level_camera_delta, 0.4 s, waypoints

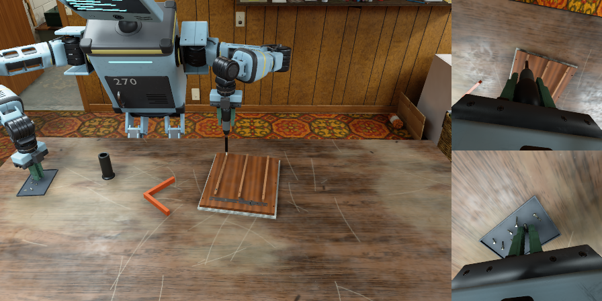R -702 812 1027, 0 100 0, 37 0 93, 10. L 0 646 1137, 0 100 1, 99 0 -11, 36. Base. Camera 1587, 0 56 83, 100 0 0

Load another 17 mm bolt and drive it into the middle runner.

R500501500 L499500500500500500464 B500500500
